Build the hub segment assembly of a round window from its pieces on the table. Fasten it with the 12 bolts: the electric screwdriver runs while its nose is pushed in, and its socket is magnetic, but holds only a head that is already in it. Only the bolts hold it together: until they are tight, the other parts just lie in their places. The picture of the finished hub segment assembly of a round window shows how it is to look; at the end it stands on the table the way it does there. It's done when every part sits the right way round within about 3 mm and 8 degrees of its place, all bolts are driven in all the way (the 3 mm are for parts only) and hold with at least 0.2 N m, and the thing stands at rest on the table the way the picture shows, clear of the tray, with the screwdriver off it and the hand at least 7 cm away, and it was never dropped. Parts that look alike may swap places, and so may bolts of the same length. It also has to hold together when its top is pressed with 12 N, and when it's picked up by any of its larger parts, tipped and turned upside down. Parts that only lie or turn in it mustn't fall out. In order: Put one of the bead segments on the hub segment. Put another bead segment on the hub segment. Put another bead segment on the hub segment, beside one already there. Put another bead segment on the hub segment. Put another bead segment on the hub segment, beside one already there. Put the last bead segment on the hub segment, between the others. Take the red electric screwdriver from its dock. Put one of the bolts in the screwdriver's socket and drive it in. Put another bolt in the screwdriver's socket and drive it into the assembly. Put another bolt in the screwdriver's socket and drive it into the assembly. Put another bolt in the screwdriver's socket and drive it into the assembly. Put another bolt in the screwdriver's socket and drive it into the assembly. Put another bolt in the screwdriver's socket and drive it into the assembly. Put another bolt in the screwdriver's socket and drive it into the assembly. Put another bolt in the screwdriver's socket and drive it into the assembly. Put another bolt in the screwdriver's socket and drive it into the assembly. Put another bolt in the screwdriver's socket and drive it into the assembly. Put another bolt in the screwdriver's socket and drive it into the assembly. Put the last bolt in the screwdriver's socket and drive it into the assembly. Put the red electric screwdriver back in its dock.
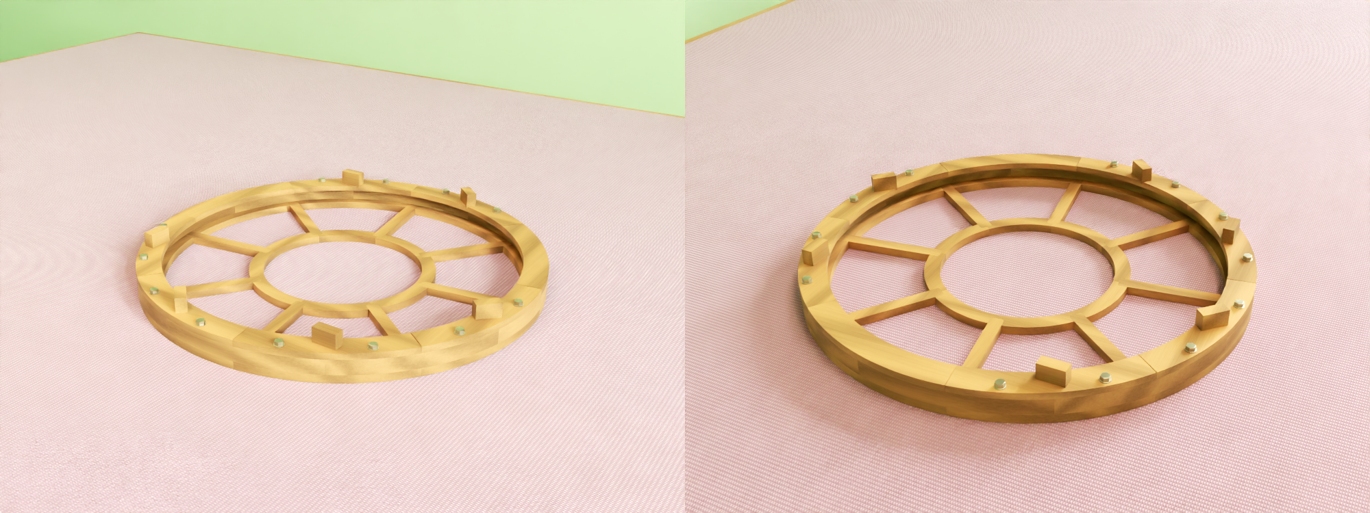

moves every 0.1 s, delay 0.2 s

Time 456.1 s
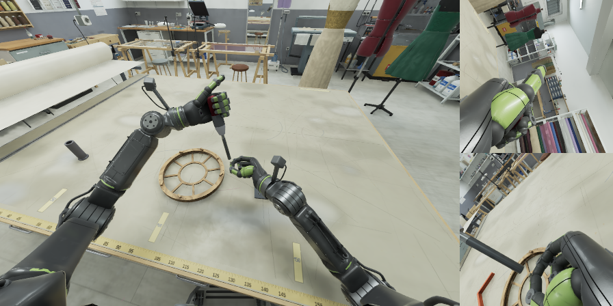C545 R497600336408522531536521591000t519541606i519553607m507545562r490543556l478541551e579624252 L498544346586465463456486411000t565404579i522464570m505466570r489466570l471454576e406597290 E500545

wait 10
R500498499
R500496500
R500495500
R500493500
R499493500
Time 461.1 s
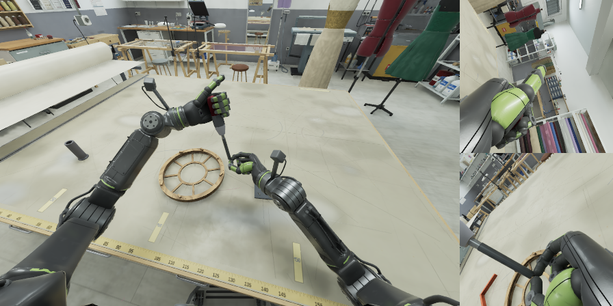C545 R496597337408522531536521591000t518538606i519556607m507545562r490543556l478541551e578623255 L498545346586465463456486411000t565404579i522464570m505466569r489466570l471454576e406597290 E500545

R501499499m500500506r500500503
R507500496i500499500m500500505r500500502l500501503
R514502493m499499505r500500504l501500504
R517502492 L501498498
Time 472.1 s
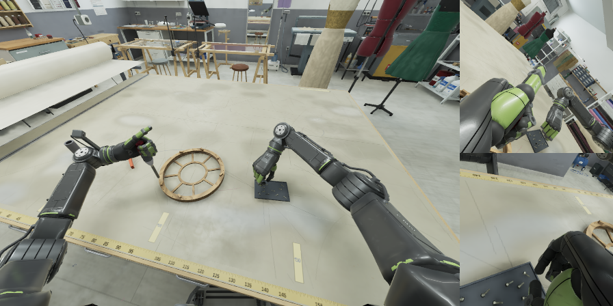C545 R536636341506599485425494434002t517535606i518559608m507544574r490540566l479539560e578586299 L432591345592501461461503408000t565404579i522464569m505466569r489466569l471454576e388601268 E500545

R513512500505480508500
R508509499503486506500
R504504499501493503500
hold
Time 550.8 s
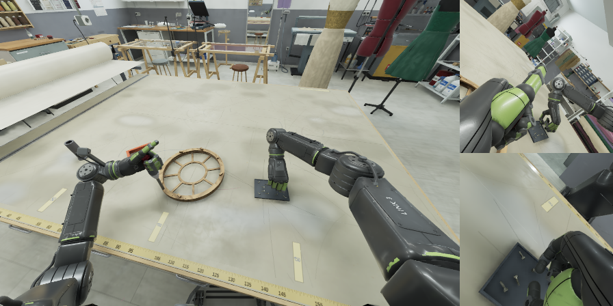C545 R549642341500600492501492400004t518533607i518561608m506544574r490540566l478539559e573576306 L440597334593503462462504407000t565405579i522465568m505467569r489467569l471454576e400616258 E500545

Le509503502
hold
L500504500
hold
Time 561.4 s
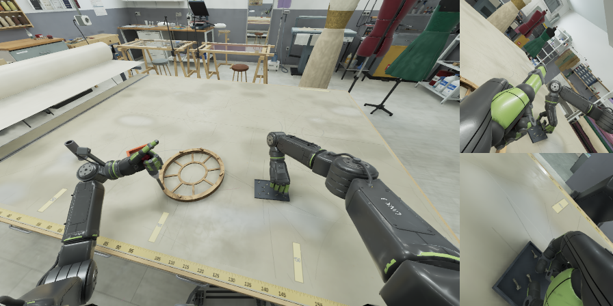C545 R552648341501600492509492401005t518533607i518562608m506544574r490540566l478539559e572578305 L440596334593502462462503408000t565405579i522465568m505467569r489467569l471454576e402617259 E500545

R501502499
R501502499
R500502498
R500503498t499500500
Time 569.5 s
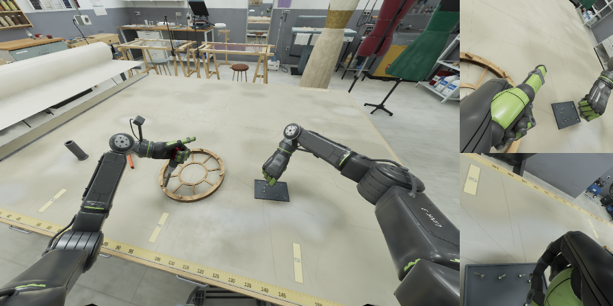C545 R541633340495600494430492429000t518541605i519553607m507545563r490543556l478542551e590577297 L463601346586530458469464412000t565405579i522465568m505467568r489468569l471455576e402608275 E500545

R490490497500523501500e518497488 L526461504499499485500
R490490497500524501500 L527461503499499485500
R489490497501524500500 L527461502499498485500
R488490497501523500500 L526462502498498485500
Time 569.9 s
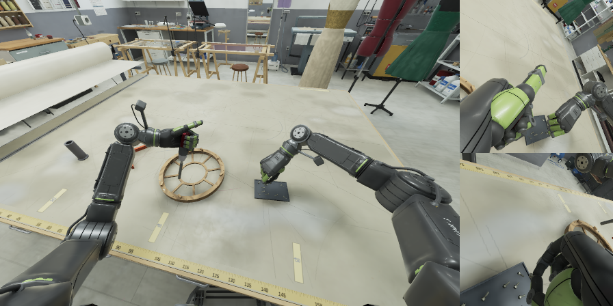C545 R536629339493600496410492458000t518541605i519553607m507545562r490543556l478542551e598576291 L474584349590513459464469412000t565405579i522465568m505467568r489468569l471455576e409608281 E500545

R488491497500523501500t502505497 L526462502498499485500
R488493497500523501500 L526461502498499485500
R489494497500523500500 L525460502498499485500e522499509
R488494496499524500500 L524460502498499485500e511495509
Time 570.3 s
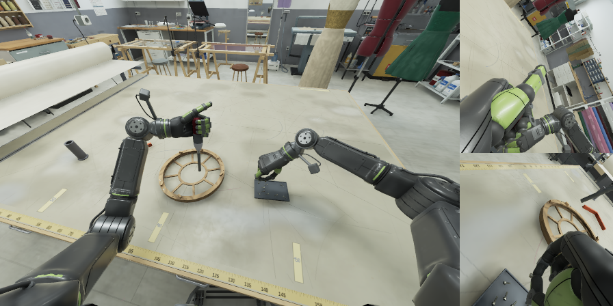C545 R531625338492600500401492493000t518541605i519553607m507545562r490543556l478542551e605575286 L486566350591490460459476412000t565405579i522465568m505467568r489468569l471455576e419609286 E500545

R489494497496522500500 L519467502498499487500e502493508
R490494498491520501500 L514476501498499491500
R491494500488519502500 L507486501499499495500
R491496500486519503500 L502494499
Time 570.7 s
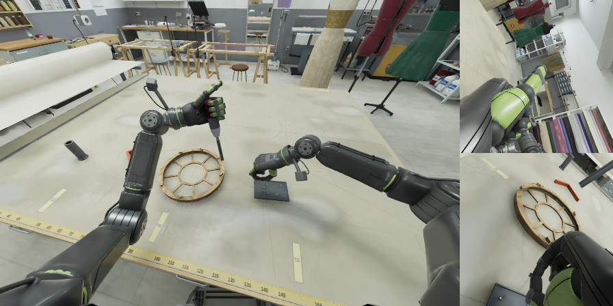C545 R526623337492600499404493528000t519541605i519553607m507545562r490543556l478542551e608573283 L496549352587469462455482412000t565405579i522465568m505467568r489468568l471455576e425607290 E500545

R492497500485518504500e496497505
R491497499486518505500
R492496499487518505500t500505497
R493497499487518506500
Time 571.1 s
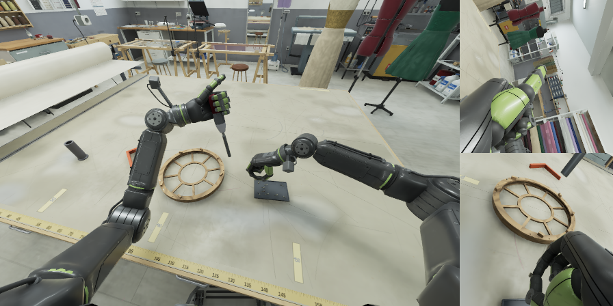C545 R522622337485597482417497555000t519541605i519553607m507545562r490543556l478542551e607572285 L498546352586464463455483412000t565405579i522465568m505467568r489468568l471455576e427607290 E500545

R493497499487518508500
R493499498487518508500 L500498499
R493499498488518509500
R493499498489519510500 L500498498500500500500
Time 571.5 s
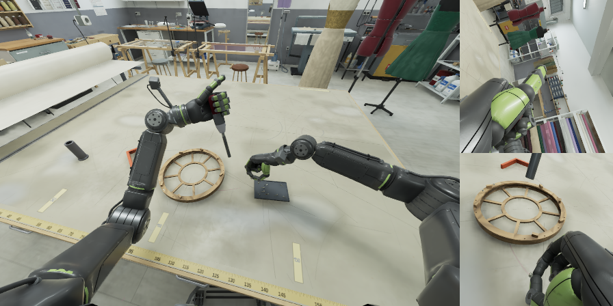C545 R519621337468590469435504576000t519541605i519553607m507545562r490543556l478542551e607573284 L498546352586464463455483412000t565405579i522465568m505467568r489468568l471455576e427607290 E500545

R493499497490519510500
R492499497491518511500
R492500497491518512500
R493500496491518512500 L499499499
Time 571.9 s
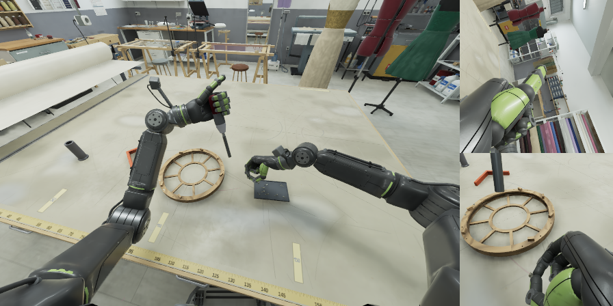C545 R515620336446577466458510590000t519541605i519553607m507545562r490543556l478542551e609576281 L498546352586464463455483412000t565405579i522465568m505467568r489468568l471455576e427607290 E500545

R492500496492518513500
R492501496494518513500
R491501496494518513500
R490501495495519514500
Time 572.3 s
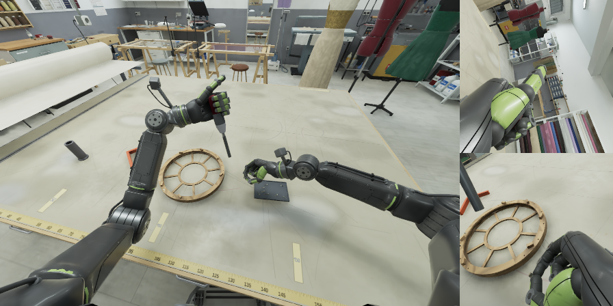C545 R511620336425561475482517597000t519541605i519553607m507545562r490543556l478542551e611579276 L498546352586464463455483412000t565405579i522465568m505467568r489468568l471455576e427607290 E500545

R490501494496519515500
R491500495497518515500
R491500495498518515500
R491500495499518515500
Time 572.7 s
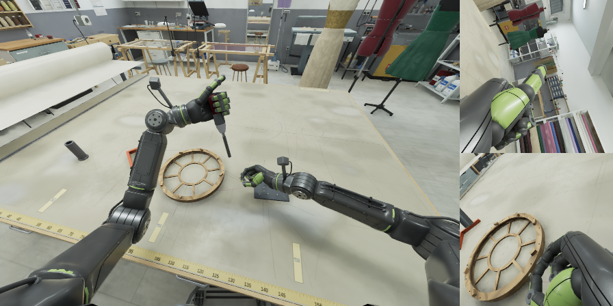C545 R507621334409542495505522597000t519541605i519553607m507545562r490543556l478542551e610591268 L498546352586464463455483412000t565405579i522465568m505467568r489468568l471455576e427607290 E500545

R493501496499516513500
R495501497500512509500e476530473
R497500498500507505500
hold
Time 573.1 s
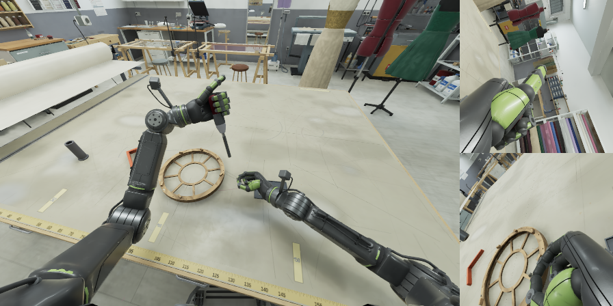C545 R503620334404522518524528593000t519541605i519553607m507545562r490543556l478542551e599611252 L498546352586464463455483412000t565405579i522465568m505467568r489468568l471455576e427607291 E500545

hold
hold
hold
hold
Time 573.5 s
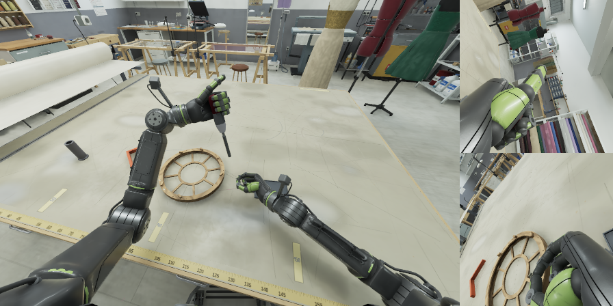C545 R503620334404517524528529591000t519541605i519553607m507545562r490543556l478542551e596615248 L498546352586464463455483412000t565405579i522465568m505467568r489468568l471455576e427607291 E500545

R499499499
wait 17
Rt499505497
hold
hold
hold
hold
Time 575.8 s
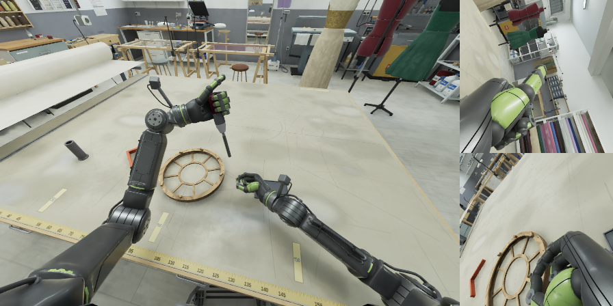C545 R502620334404517524528529591000t518541605i519553607m507545562r490543556l478542551e596615248 L498546352586464463455483412000t565405579i522465568m505467568r489468568l471455576e427607291 E500545

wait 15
R498496500501502499500
R494485503504506496500
R491475507507510493500
R490471509507513493500
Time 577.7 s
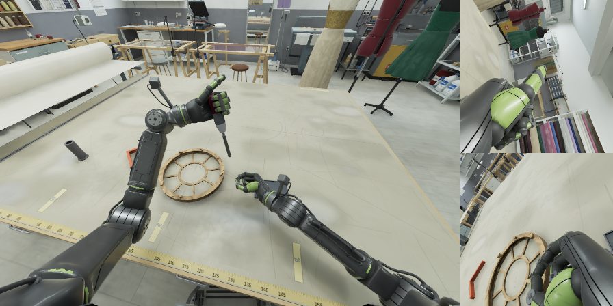C545 R502619334405519526531527591000t518541605i519553607m507545562r490543556l478542551e595616248 L498546352586464463455483412000t565405579i522465568m505467568r489468568l471455576e427607291 E500545

R490471509507513493500
R491471509506513492500e464512513
R493475508505511492500
R496485504503506496500
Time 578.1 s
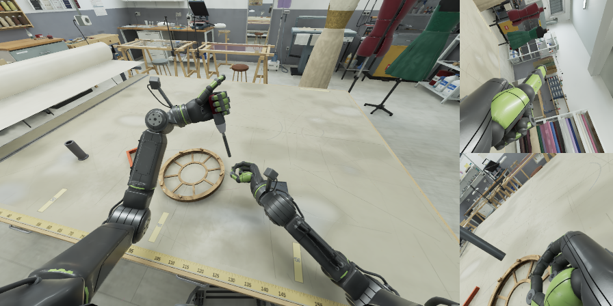C545 R498607339414525545549513586000t518541605i519553607m507545562r490543556l478542551e580624249 L498546352586464463455483412000t565405579i522465568m505467568r489468568l471455576e427607291 E500545

hold
hold
hold
hold
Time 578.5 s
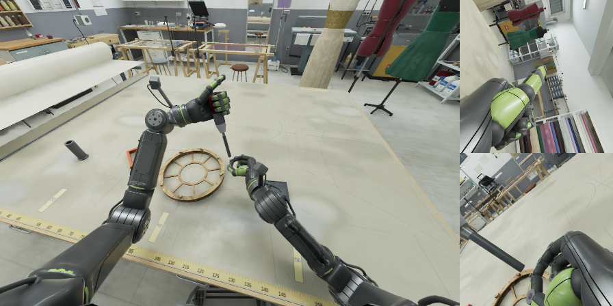C545 R497602341420528553557508582000t518541605i519553607m507545562r490543556l478542551e572626253 L498546352586464463455483412000t565405579i522465568m505467568r489468568l471455576e427607291 E500545

L500498499
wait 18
R500498499
R500495500
R500493500
R499493500
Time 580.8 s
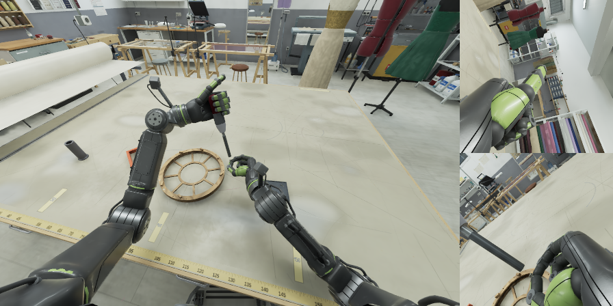C545 R497602341420528553557508582000t518541605i519553607m507545562r490543556l478542551e572626253 L498546352586464463455483412000t565405579i522465568m505467568r489468568l471455576e427607291 E500545

R499493500
R499493500
R500495500
R500497499
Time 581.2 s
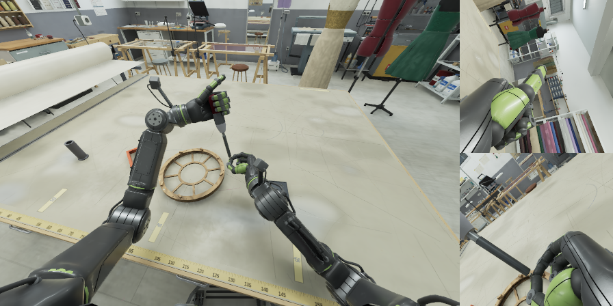C545 R497599342420528553557508582000t518541605i519553607m507545562r490543556l478542551e571625255 L498546352586464463455483412000t565405579i522465568m505467568r489468568l471455576e427607291 E500545

hold
R501499499
R501499500
R500500501
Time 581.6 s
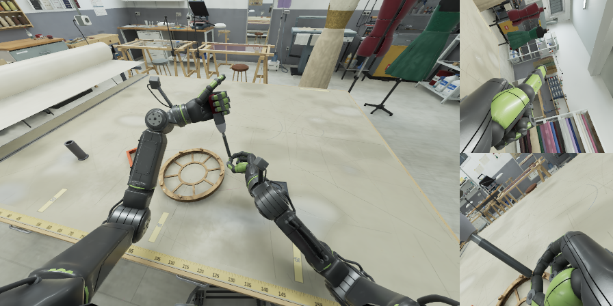C545 R497598342420528553557508582000t518541605i519553607m507545562r490543556l478542551e571625256 L498546352586464463455483412000t565405579i522465568m505467568r489468568l471455576e427607291 E500545

R499500500
Rt501505498 Lm500497493
R499499497
hold
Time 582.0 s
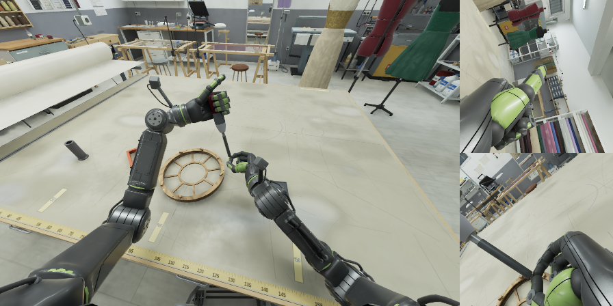C545 R497599342420528553557508582000t518541605i519553607m507545562r490543556l478542551e571625256 L498546352586464463455483412000t565405579i522465568m505467568r489468568l471455576e427607291 E500545

R501498499
hold
R501497500
hold
